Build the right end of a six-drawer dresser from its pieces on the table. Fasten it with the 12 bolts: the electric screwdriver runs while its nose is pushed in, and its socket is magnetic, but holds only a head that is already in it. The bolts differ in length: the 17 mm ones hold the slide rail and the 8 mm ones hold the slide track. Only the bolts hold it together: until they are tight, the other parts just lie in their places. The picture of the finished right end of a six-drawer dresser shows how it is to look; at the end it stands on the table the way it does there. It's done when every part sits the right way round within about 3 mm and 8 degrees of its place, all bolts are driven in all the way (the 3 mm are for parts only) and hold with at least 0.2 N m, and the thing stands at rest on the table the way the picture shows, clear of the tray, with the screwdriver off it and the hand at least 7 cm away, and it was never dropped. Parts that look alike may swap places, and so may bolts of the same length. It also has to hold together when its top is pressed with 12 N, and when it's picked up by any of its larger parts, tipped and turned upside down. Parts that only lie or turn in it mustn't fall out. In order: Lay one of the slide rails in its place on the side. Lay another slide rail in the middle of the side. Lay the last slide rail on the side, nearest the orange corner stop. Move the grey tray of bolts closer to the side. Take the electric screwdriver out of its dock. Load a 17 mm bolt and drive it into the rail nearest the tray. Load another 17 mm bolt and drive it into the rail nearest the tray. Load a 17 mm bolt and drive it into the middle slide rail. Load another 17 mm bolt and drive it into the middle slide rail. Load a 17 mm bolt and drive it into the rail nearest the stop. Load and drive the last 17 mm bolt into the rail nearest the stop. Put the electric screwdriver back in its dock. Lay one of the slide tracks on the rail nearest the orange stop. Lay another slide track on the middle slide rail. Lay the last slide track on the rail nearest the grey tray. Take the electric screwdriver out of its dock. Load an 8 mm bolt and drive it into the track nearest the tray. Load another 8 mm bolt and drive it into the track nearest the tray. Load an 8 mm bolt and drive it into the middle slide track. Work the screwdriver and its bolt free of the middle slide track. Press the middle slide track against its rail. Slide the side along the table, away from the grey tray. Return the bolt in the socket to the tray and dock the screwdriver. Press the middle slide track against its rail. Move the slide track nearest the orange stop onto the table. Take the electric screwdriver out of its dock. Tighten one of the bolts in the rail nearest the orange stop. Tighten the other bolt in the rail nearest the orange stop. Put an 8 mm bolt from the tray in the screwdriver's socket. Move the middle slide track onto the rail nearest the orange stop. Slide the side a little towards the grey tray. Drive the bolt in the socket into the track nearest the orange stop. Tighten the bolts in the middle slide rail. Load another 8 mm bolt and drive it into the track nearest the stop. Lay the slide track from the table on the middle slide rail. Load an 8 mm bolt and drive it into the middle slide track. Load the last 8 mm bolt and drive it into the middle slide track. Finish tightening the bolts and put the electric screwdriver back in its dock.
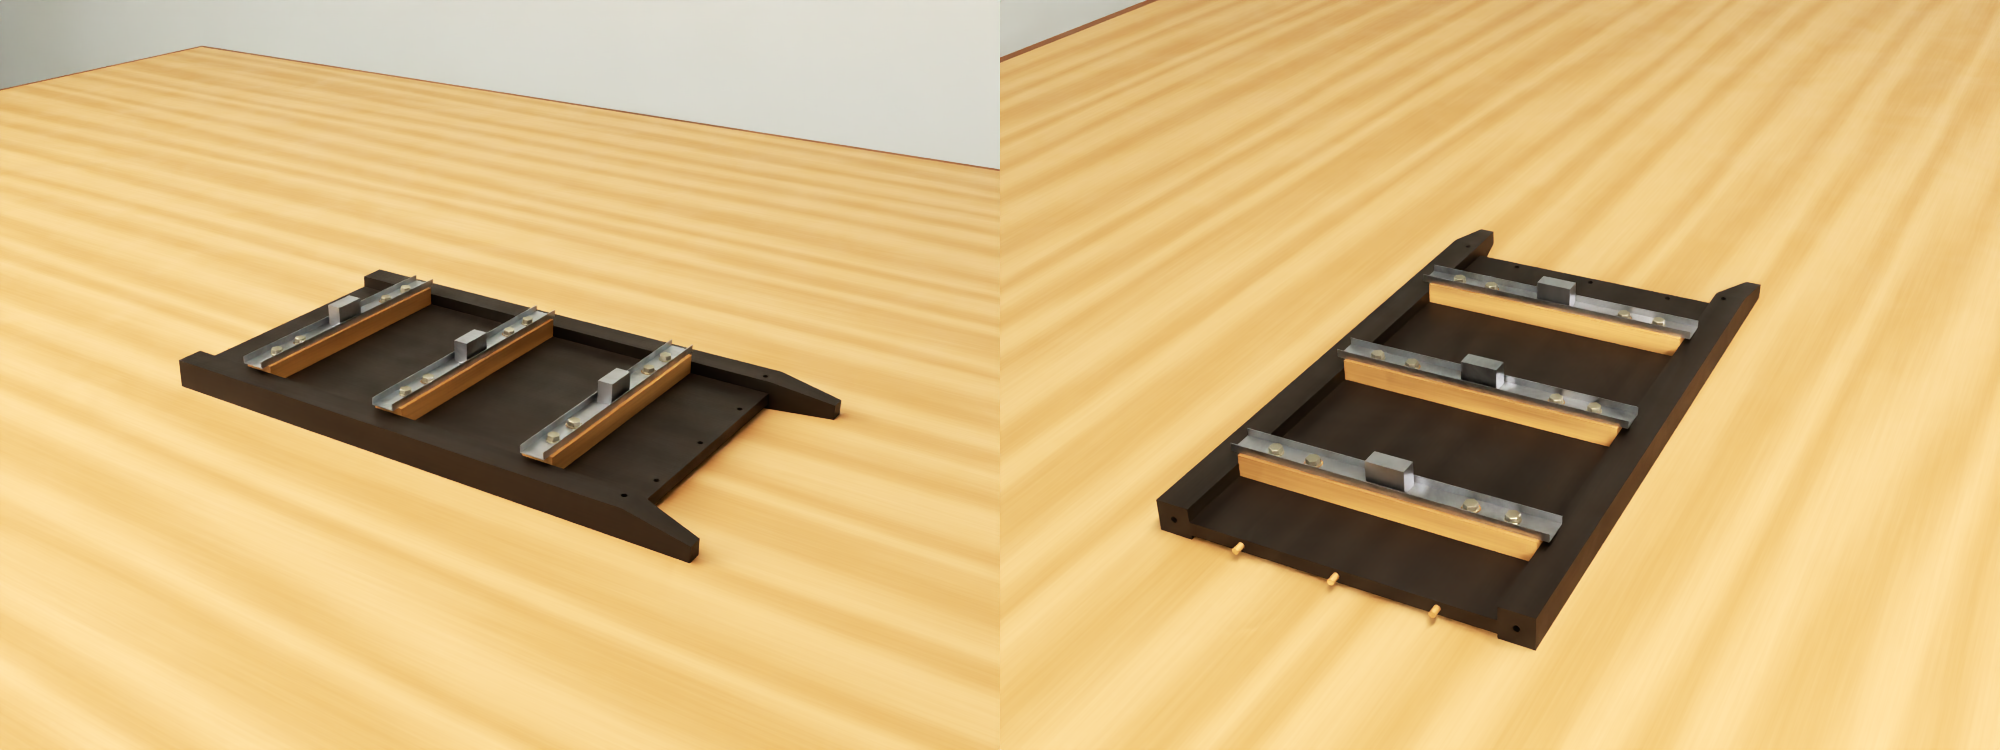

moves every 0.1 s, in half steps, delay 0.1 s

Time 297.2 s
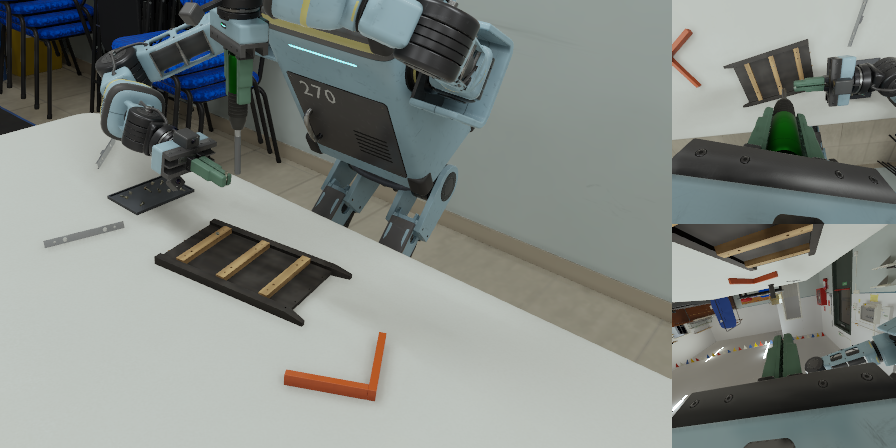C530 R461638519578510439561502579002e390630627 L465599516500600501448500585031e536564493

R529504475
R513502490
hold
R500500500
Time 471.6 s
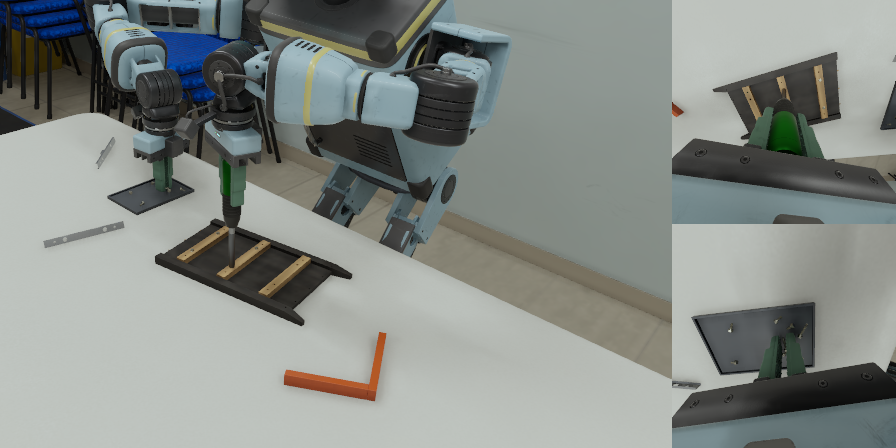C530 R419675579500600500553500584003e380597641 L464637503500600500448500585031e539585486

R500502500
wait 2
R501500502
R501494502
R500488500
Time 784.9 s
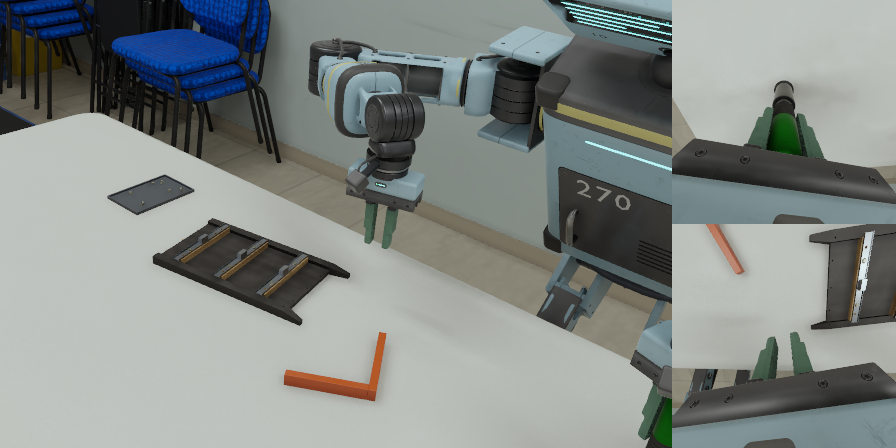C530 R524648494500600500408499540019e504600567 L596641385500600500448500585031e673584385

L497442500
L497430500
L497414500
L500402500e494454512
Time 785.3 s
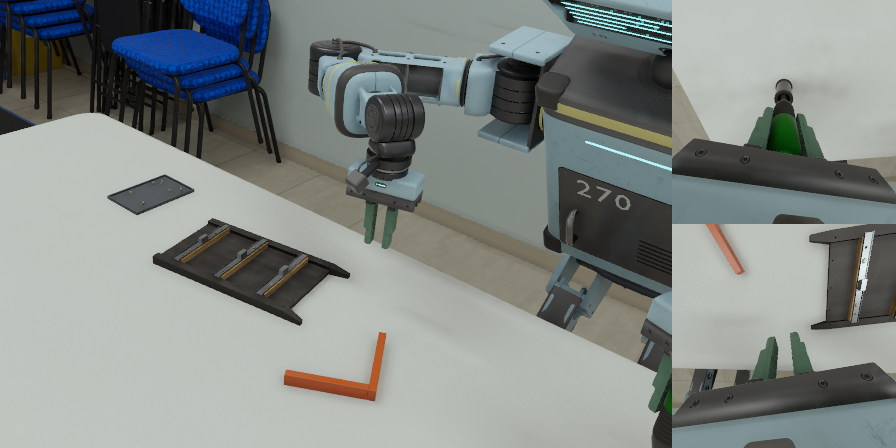C530 R524648494500600500408499540019e504600567 L596629385500600500448500585031e673580385

L500398510
L501406527
L501434556
L502468583e496472511
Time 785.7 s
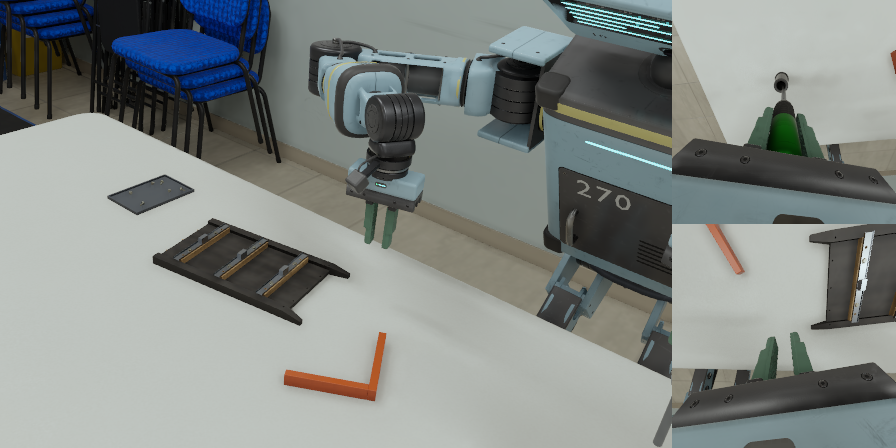C530 R524648494500600500408499540019e504600567 L596608389500600499448500585031e671571388

L506488600
L508494606
L508494606e486480511
L503494603
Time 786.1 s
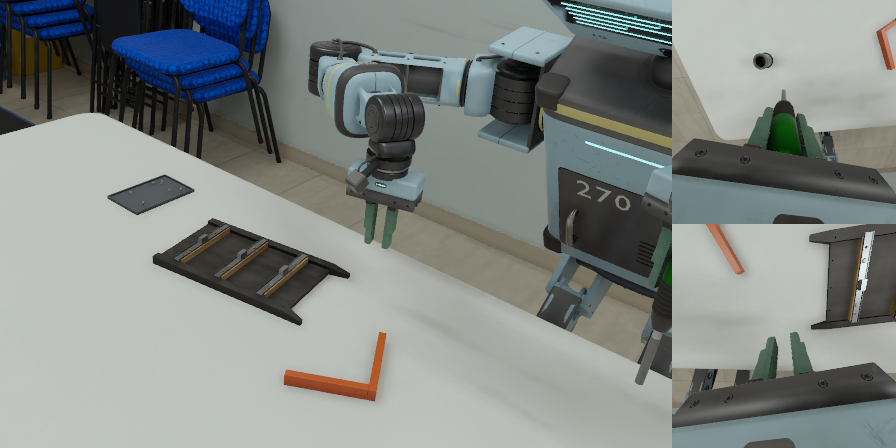C530 R524648494500600500408499540019e504600567 L597606410500600499448501585031e670566390

L500492587
L501494566
L502496537
L501498514
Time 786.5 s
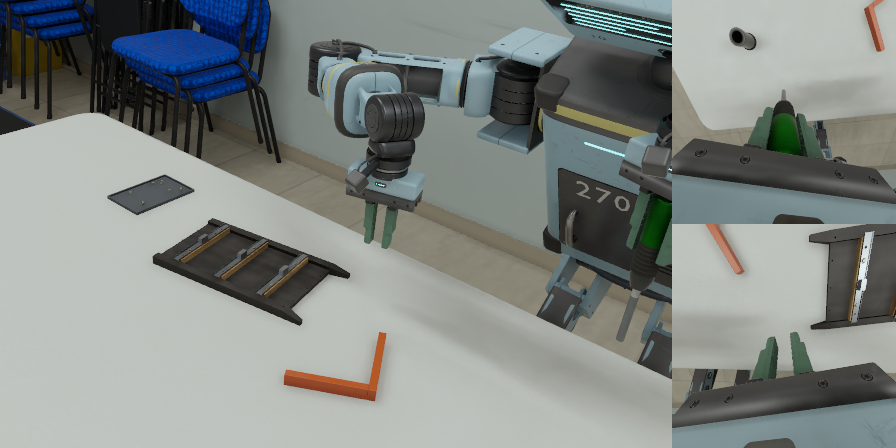C530 R524648494500600500408499540019e504600567 L597605427500600499448501585031e665562393

hold
hold
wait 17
B500498500
B500495500
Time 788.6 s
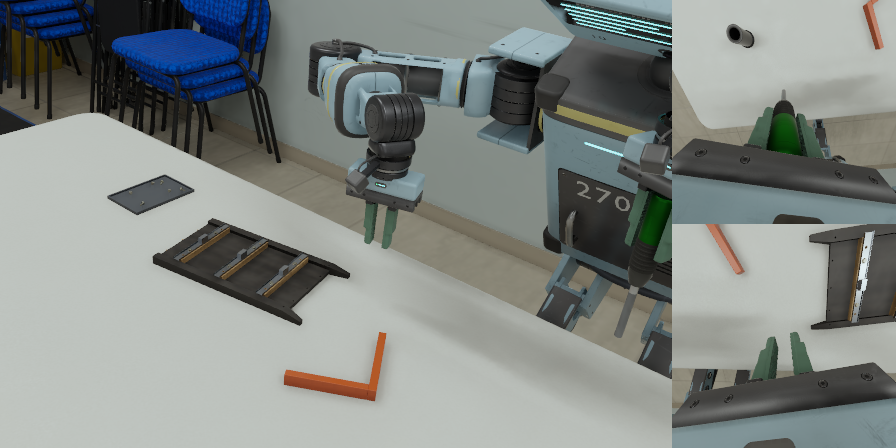C530 R524648494500600500408499540019e504600567 L597604428500600500448500585031e665561393

B500492500
B499489500
B499487500
B499485500
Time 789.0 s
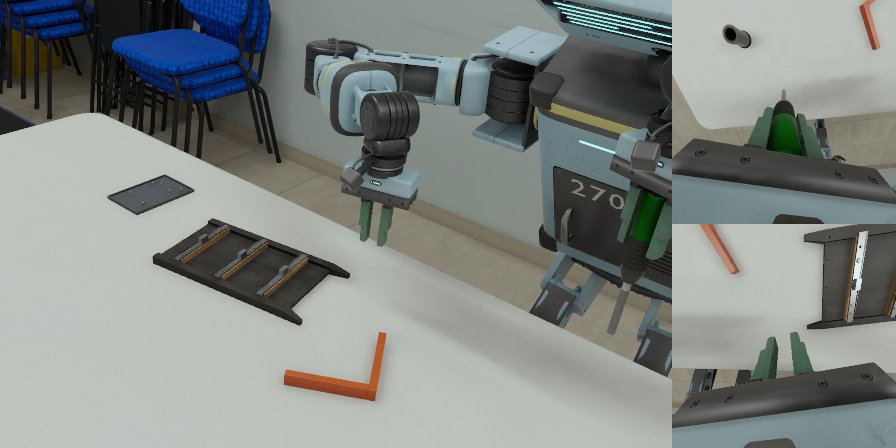C530 R522648495500600501408499540019e501600569 L595605430500600500448500585031e663561395

B500483500
B500481500
B499479500
B499476501
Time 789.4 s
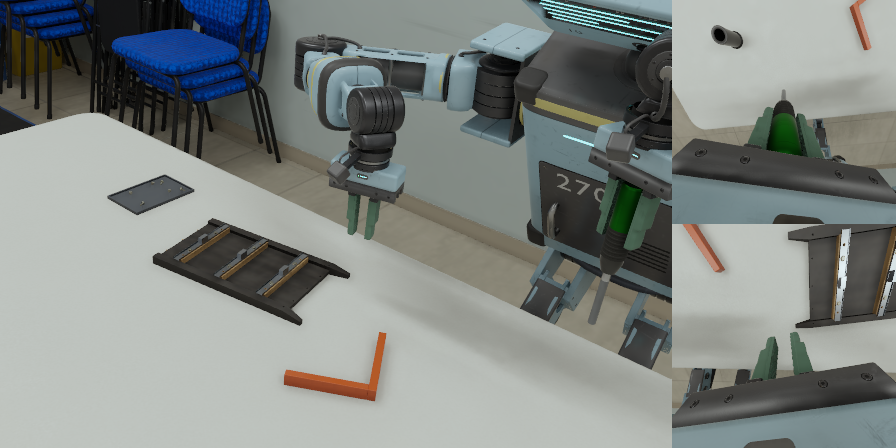C530 R517648500500600501408499540019e496600574 L590605435500600500448500585031e657561400

B499474501
B499473500
B499471500
B499469500
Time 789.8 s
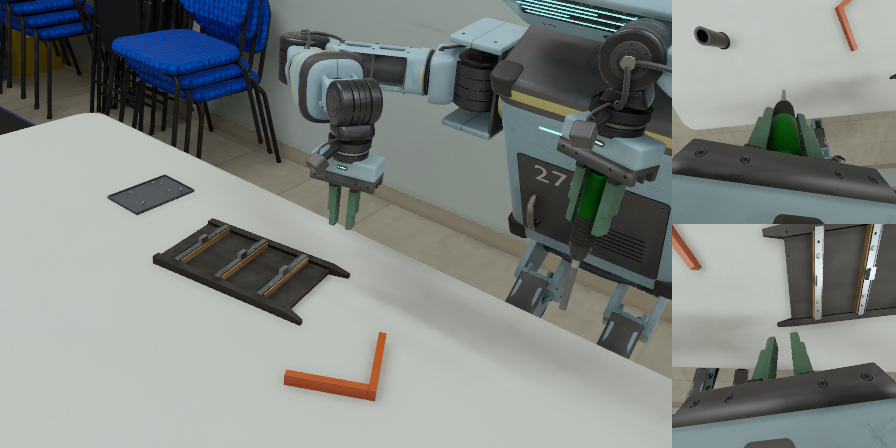C530 R509648507500600500408499540019e488600581 L582605442500600500448500585031e649561407

B498467500
B498466500
B499465501
B499464501
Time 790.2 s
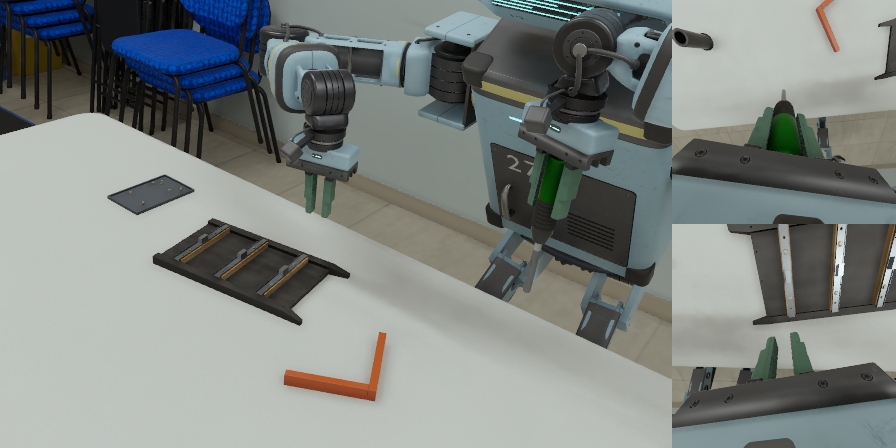C530 R498648517500600500408499540019e477600590 L571605451500600500448500585031e639561417

B499462500
B498461500
B498461500
B498461500
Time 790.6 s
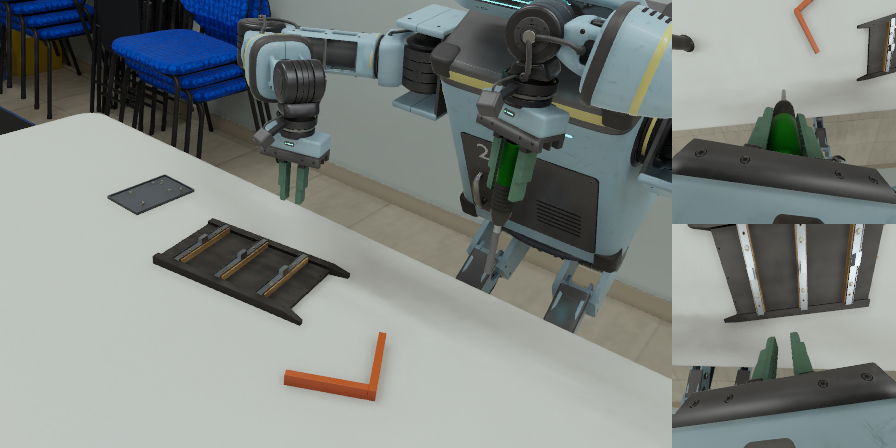C530 R486648527500600501408499539019e465600601 L559605462500600500448500585031e627561427

B499460500
B499459501
B498459501
B498459500
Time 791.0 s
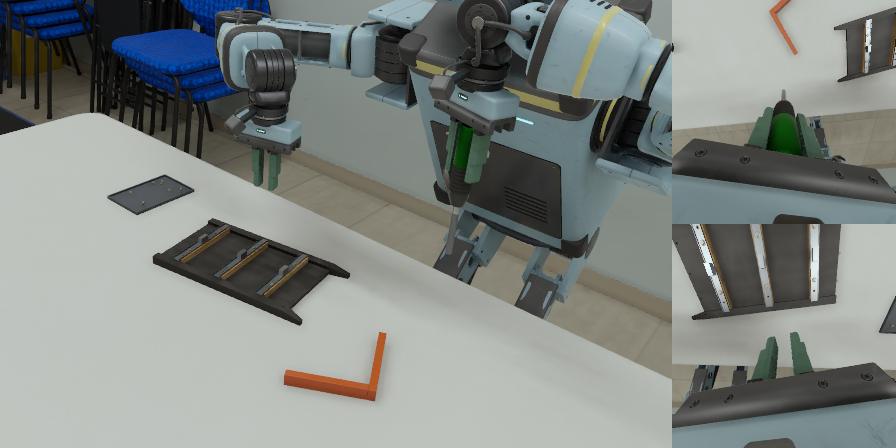C530 R473648539500600500408499539019e452600612 L547605473500600500448500585031e614561439

B498460500
B499460500
B499461501
B498461501
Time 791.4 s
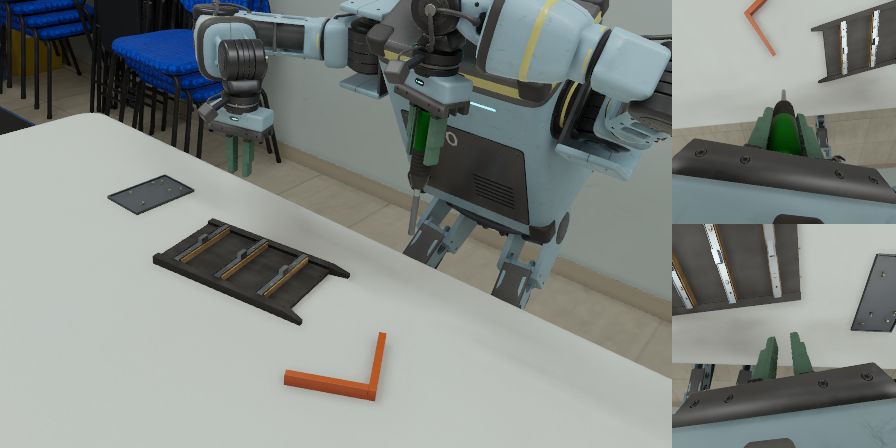C530 R460648550500600500408499539019e439600624 L534604485500600500447500585031e601561451

B498461500
B498462500
B499464500
B499466500
